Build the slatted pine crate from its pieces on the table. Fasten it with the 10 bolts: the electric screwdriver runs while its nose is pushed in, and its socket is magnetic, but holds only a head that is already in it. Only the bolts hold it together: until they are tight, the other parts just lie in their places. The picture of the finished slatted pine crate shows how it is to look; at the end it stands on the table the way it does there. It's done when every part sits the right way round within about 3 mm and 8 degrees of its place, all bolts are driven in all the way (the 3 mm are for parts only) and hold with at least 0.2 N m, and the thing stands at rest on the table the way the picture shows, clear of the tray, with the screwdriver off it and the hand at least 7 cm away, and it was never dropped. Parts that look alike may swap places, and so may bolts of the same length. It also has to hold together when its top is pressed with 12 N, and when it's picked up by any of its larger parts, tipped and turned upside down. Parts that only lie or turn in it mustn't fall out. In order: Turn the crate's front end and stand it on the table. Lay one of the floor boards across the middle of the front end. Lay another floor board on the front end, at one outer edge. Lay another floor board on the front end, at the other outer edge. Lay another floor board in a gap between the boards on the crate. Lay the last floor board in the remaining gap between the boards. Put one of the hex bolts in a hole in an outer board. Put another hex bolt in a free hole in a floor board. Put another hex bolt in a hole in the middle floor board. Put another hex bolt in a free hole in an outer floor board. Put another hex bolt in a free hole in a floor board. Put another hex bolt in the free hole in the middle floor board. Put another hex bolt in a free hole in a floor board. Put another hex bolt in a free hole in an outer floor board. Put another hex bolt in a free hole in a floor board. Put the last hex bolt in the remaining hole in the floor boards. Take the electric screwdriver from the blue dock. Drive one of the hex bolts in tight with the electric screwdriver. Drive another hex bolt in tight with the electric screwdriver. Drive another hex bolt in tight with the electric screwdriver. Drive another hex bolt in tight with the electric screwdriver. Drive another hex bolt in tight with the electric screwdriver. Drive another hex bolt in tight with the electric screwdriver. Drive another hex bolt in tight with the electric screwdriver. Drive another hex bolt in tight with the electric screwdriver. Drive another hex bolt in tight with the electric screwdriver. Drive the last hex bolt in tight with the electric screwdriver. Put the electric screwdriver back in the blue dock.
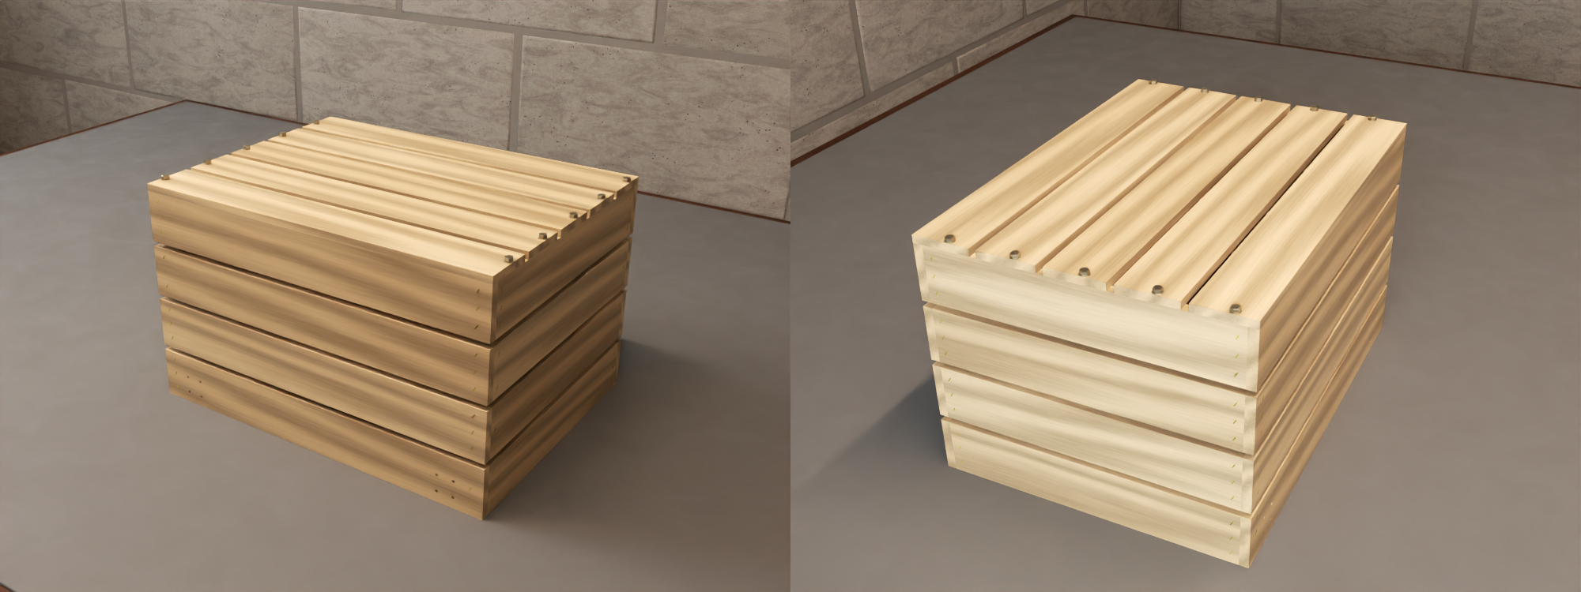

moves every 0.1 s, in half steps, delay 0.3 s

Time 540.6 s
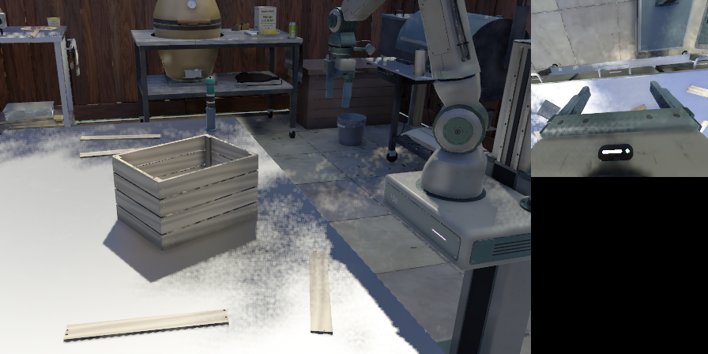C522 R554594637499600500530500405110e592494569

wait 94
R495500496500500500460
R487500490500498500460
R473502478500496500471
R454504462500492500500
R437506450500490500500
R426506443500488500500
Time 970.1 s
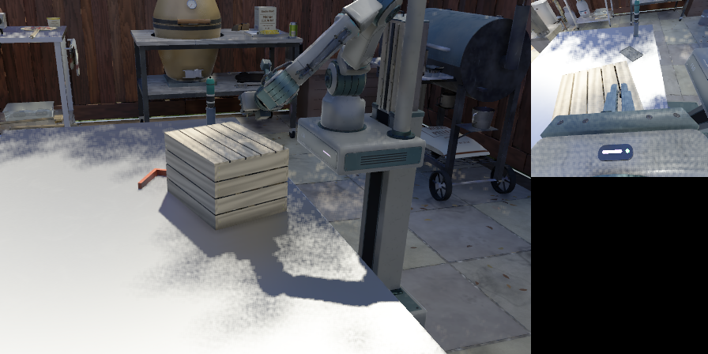C522 R488599618458546578589504546006e574521613

R531512406521490511500
R529516413518492511500
R522520430514494509500
R515524453510494507500
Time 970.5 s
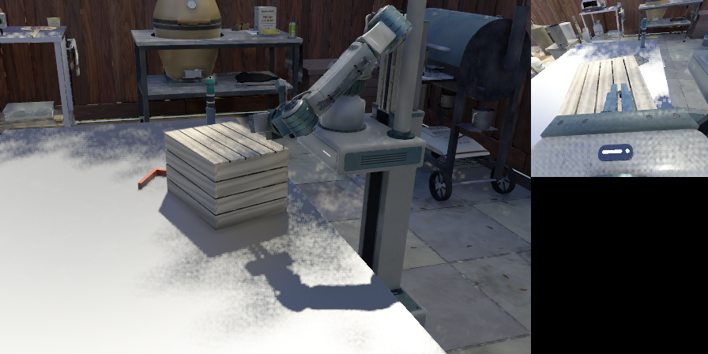C522 R494602598449529581585503553006e579537602

R507526477
R501524492503498500500
R498518497
R499512498500500500500
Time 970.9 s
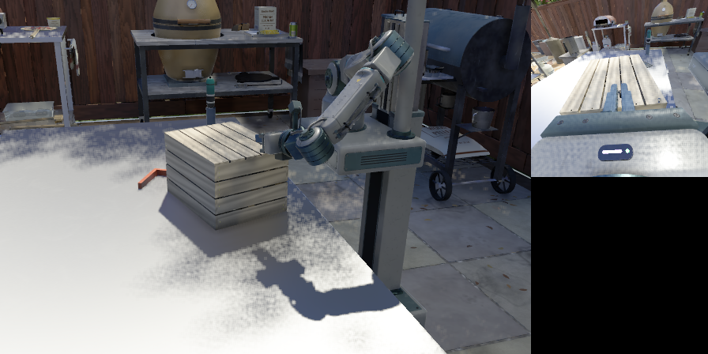C522 R499607584444518581582502557006e580552595

R500508500
hold
hold
hold
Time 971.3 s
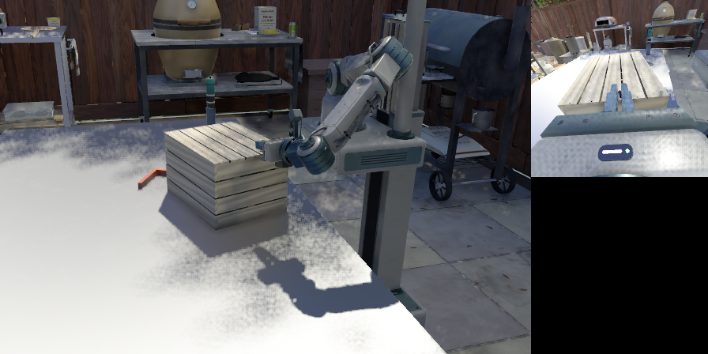C522 R499611583443517581582502557006e580555594

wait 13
R500500503
R507500510
R513498517e520494507
R521498524
R523500527
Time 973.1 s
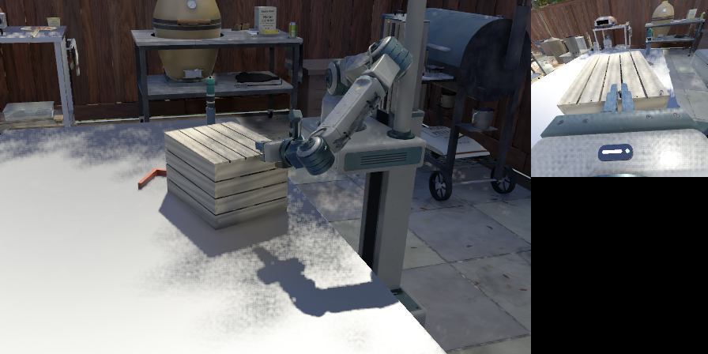C522 R499611584443517581582502557006e580555594

R519502521
R511504514
R505506506
R502504503
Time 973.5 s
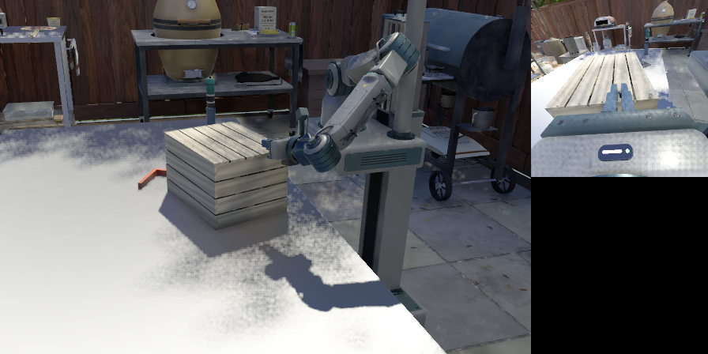C522 R503611589443517580582502557006e584553596

hold
R500502500
hold
hold
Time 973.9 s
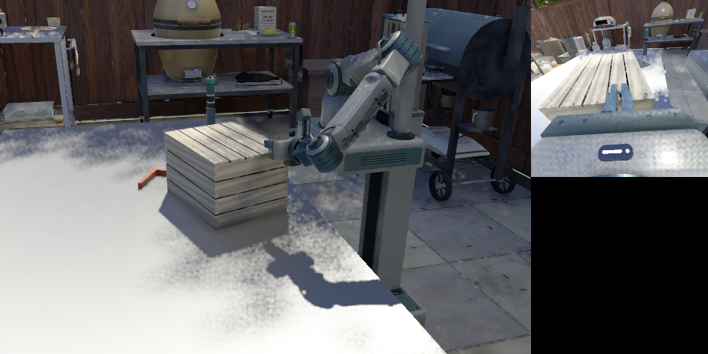C522 R504612590443517581582502557006e586552596

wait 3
R500502500
R500504500
R498506501
R500508503
R501508502
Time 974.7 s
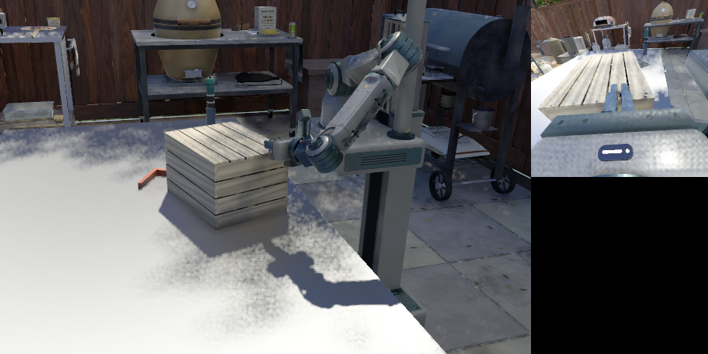C522 R504612590443517581582502557006e586553596

hold
R500508500
hold
R500506500
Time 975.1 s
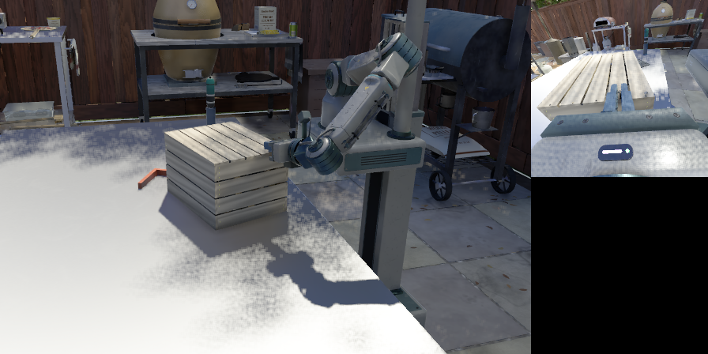C522 R504613590443516581582502557006e586553596

R500504500
hold
hold
hold
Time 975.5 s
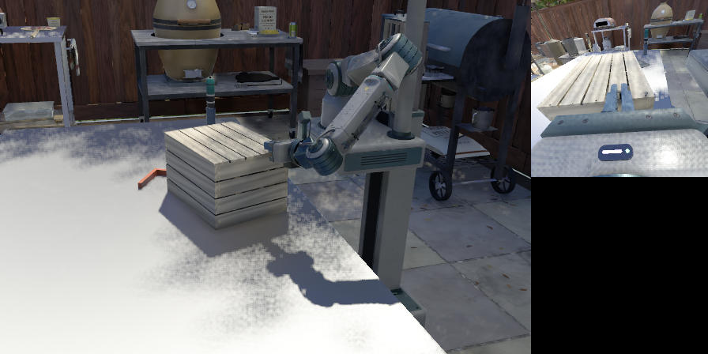C522 R504613590443516581582502557006e586554596

hold
Re452462504
hold
hold
hold
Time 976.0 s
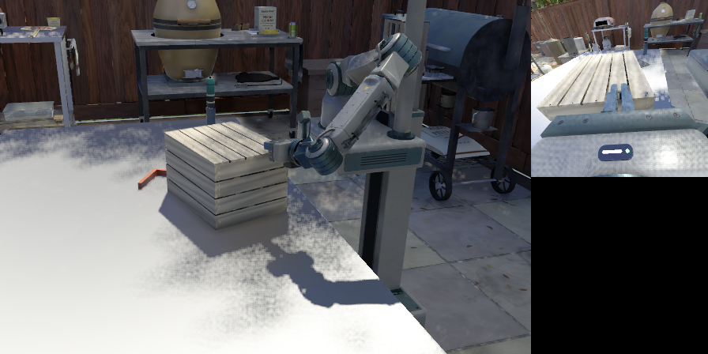C522 R504613590443516581582502557006e586553596

hold
hold
R500502500
R497502500
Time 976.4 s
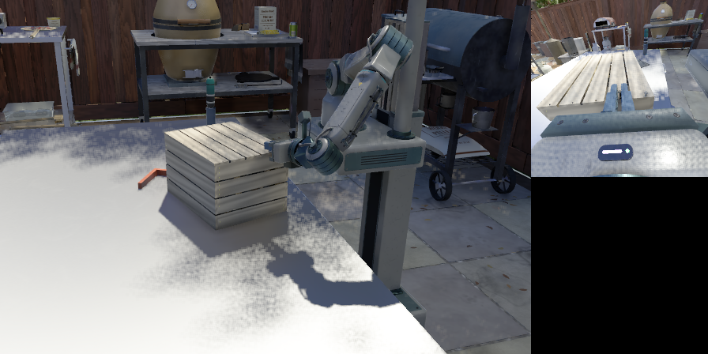C522 R504613590443516581582502557006e580549596

hold
R494502499
R496502501
R498502504
R501502504
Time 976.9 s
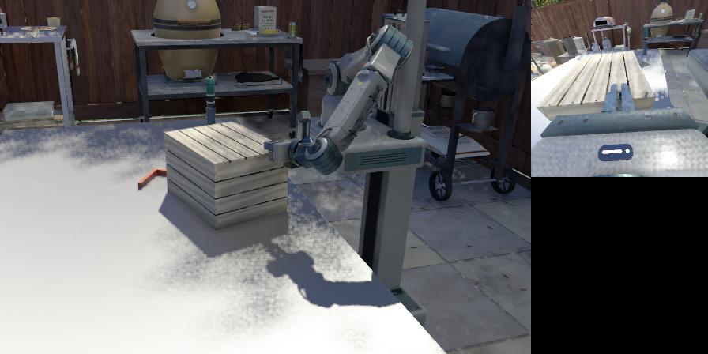C522 R504613590444517581582502557006e579549596

R501502504
R502502503
R506502501
hold
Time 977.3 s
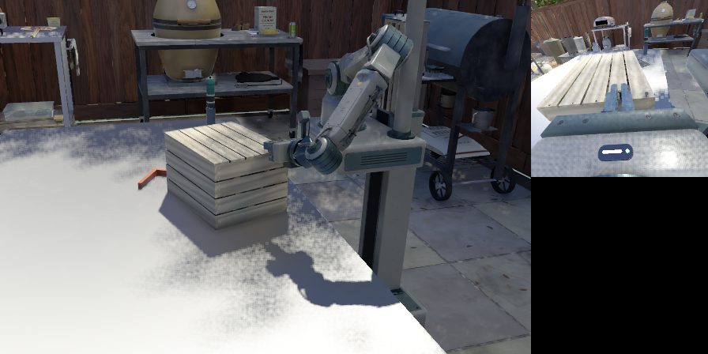C522 R504613590443517581582502557006e579548597

R503500498
R502502496
R501502494
R499502496
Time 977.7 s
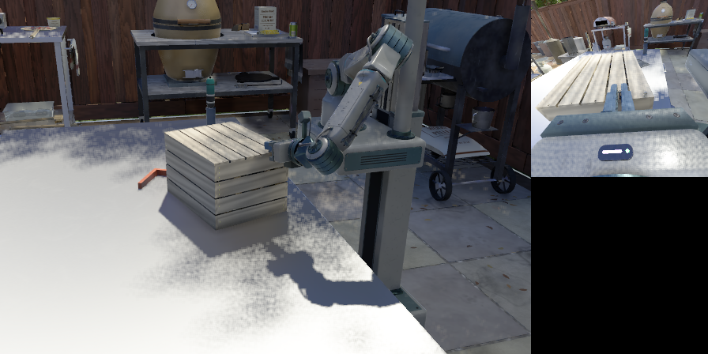C522 R504613590443517581582502557006e580548597

R495502496
hold
R498502501500502500500
R502502503498506501500
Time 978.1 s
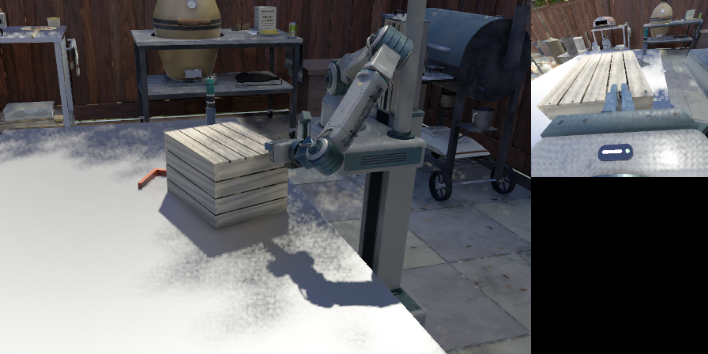C522 R504613589444517581582502557006e580549596

R502502503498508501500
R501502502500506500500
R501504502500504500500
R501504502499504498500
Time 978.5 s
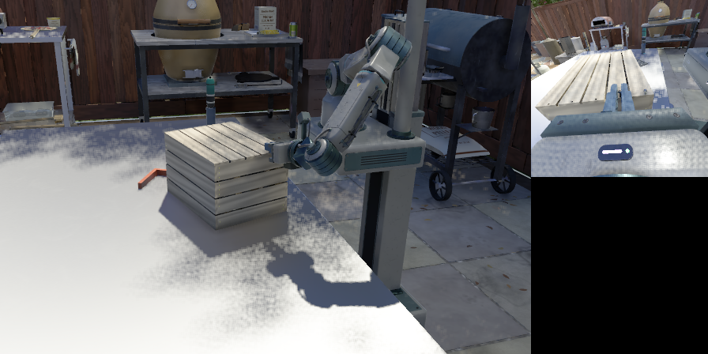C522 R505613590446517582584502555006e579549596

R501504502496504495500
R501504502496502495500
R501504502496502495500
R501504502496502495500
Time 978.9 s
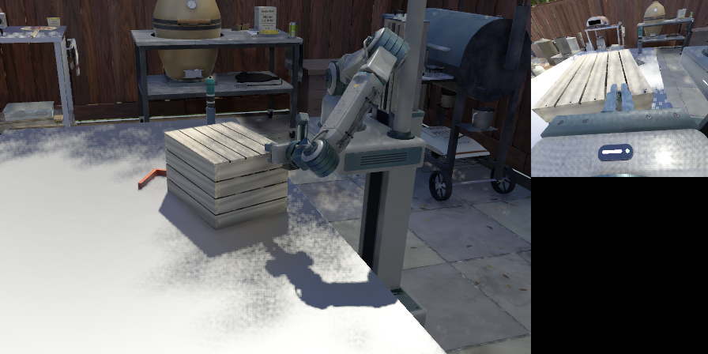C522 R505614590449518584586502552006e577550595

R500504500495500496500
R502504499496500498500
R502506499498500497500
R502506499496500495500
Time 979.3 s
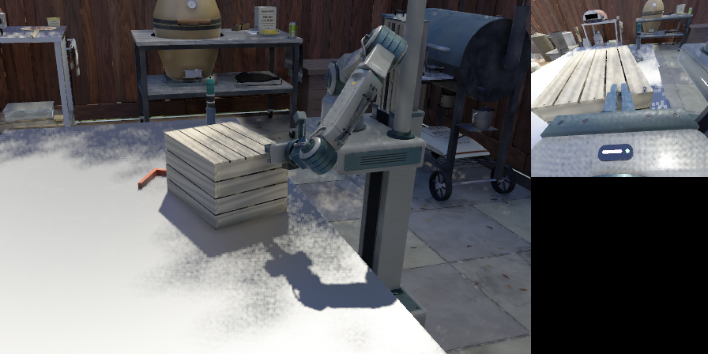C522 R505615590450522584586501551006e576549596

hold
R502506499496500495500
R500504500496500495500
hold
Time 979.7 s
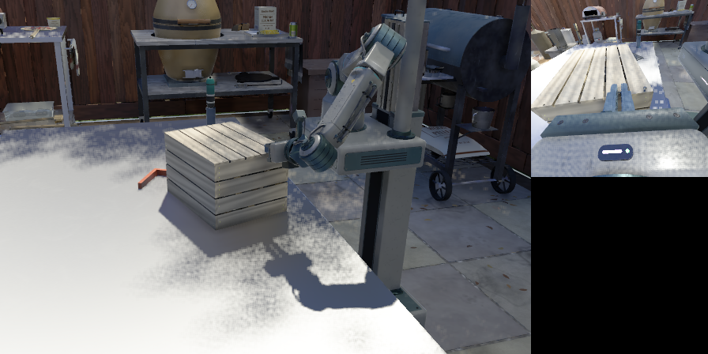C522 R505615590451524583586500551006e576548596

hold
hold
hold
R502502499
